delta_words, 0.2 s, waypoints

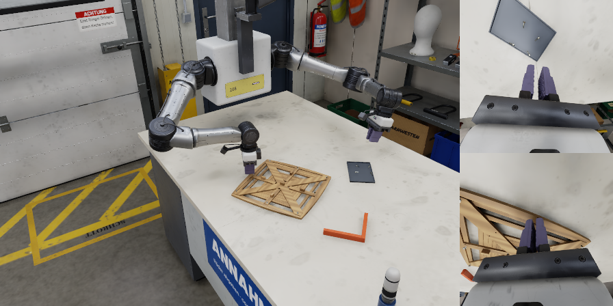R 28 855 1307, 0 100 1, -6 -1 100, 5. L 534 764 1360, -25 97 -6, -22 0 98, 12. Base. Camera 896, -3 51 86, 100 6 0

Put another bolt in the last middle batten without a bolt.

R left 1 down 3 tipaway 0 close 5 L right 0 B500500500
